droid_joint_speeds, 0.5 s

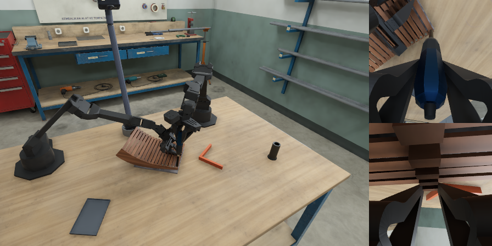R joints 69 47 61 -26 31 36, 348 148 51, 45 54 -71, -77 64 0, 17. L joints 42 24 63 10 81 -32, 422 101 198, 4 -26 -96, 96 28 -4, 27. Camera 1048 -253 751, -72 43 -54, 49 87 4

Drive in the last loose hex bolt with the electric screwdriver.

[0.00, 0.00, 0.00, 0.00, 0.00, 0.00, 0.90, 0.00, 0.01, -0.01, 0.00, 0.01, 0.00, 0.74]
